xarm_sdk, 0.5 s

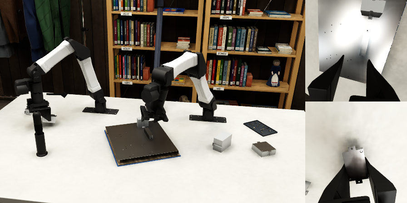R 274 -510 43, 9 3 -99, 80 60 10, 40. L 367 18 123, -5 -24 -97, -38 90 -21, 56. Camera 1689 208 791, -91 -12 -40, -14 99 2
right.set_servo_cartesian([273.5, -509.6, 42.7, 174.5, 1.6, 126.7])
right.set_gripper_position(454)
left.set_servo_cartesian([367.1, 18.1, 122.5, -167.9, -8.0, -158.7])
left.set_gripper_position(637)

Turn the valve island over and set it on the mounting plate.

right.set_servo_cartesian([358.2, -477.1, 54.1, 167.6, 16.9, 136.1])
right.set_gripper_position(339)
left.set_servo_cartesian([380.8, 18.2, 168.7, -149.5, -13.0, -166.6])
left.set_gripper_position(850)
